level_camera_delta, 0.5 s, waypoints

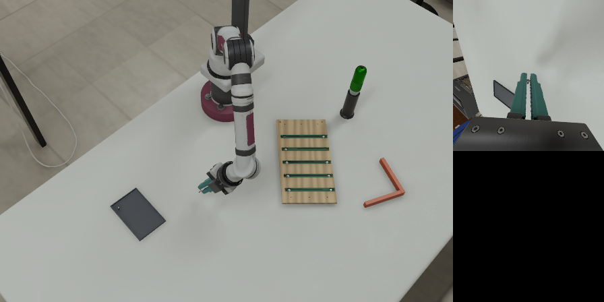R -62 1291 722, -48 85 22, 66 52 -54, 6. Camera 1345, 0 83 55, 100 0 0

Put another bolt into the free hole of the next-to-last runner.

R572500546539422515494
